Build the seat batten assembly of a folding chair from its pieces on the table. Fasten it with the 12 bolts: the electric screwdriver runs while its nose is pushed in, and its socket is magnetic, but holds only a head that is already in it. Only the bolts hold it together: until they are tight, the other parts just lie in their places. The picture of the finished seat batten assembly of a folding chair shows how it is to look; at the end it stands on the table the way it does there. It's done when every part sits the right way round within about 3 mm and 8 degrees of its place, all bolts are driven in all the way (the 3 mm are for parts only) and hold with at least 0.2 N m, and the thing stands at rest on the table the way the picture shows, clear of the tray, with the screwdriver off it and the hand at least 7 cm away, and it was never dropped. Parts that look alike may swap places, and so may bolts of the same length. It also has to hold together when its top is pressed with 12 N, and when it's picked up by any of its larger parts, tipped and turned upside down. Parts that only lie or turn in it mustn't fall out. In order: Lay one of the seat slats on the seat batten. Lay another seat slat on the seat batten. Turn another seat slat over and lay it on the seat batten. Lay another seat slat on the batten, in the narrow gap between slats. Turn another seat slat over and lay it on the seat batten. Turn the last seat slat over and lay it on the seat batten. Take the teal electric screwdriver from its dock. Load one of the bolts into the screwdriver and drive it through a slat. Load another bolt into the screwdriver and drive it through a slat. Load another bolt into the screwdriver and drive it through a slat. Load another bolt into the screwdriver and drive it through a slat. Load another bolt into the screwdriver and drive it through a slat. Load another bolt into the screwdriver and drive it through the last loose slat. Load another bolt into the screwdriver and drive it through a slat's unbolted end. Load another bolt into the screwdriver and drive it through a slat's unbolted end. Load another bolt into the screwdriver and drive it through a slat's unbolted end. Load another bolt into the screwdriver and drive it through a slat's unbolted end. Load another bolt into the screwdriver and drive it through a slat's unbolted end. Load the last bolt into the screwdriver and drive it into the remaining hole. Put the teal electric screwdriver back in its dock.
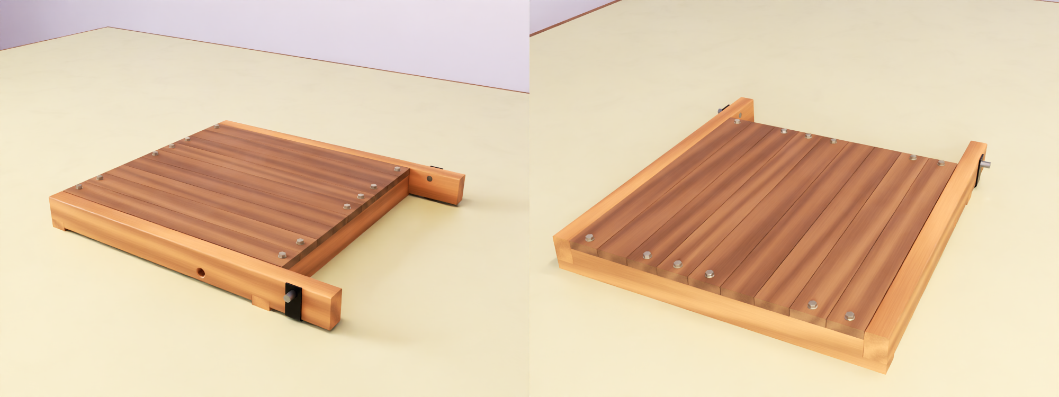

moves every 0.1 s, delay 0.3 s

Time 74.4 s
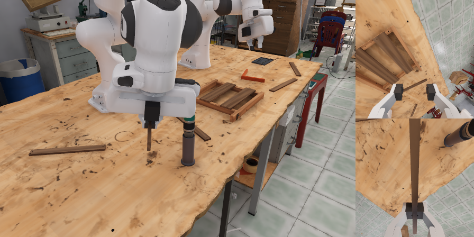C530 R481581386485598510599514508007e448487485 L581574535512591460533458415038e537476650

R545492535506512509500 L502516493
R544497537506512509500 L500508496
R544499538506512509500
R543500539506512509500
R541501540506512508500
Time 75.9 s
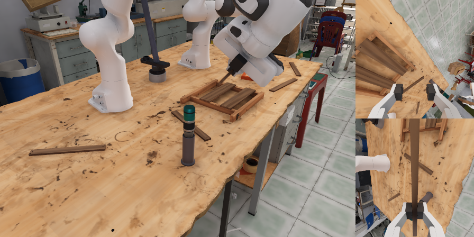C530 R539569444464579550571558460007e471496491 L584574529512587452522450416038e540478646

R521502551506512508500
R518506552505513508500
R516508552505513508500
R514508552505513508500
R512511552506513508500
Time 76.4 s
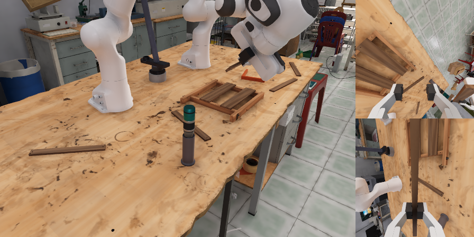C530 R551569469465569563552571452007e476497496 L584574529512587452522450416038e540478646

R510511552506513508500
R508513549505513508500
R507513547505513508500
R504514541504510506500
R500514533502507503500
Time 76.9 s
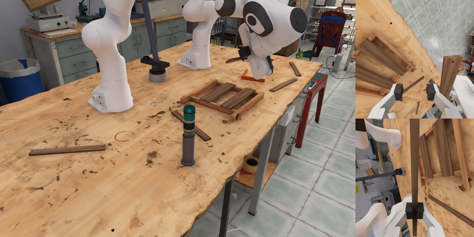C530 R558574497471558576528581449007e476495502 L584574529512587452522450416038e540478646

R498512523
R497508514
R498505507
hold
hold
